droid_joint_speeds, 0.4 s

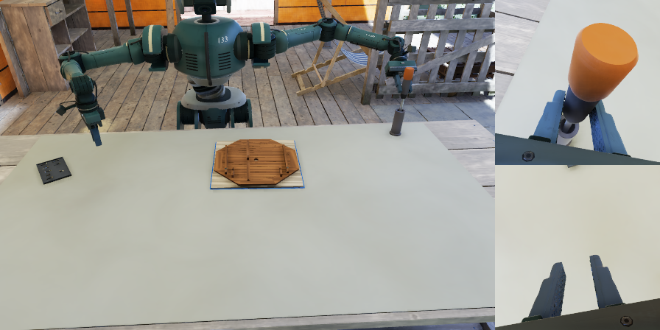R joints 62 78 -60 108 -94 94 -91, 399 -401 120, 0 0 -100, -87 -49 0, 30. L joints 80 120 -94 60 -27 62 -78, 213 777 198, 80 0 -60, 0 -100 0, 29. Torso joints 324. Base. Camera 1610 95 793, -83 3 -55, 5 100 -1

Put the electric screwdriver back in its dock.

[0.00, 0.00, 0.00, 0.00, 0.00, 0.00, 0.00, 0.73, 0.26, -0.07, -0.42, -0.07, 0.12, -0.11, -0.23, 1.00, 0.000, 0.000, 0.000, 0.000]
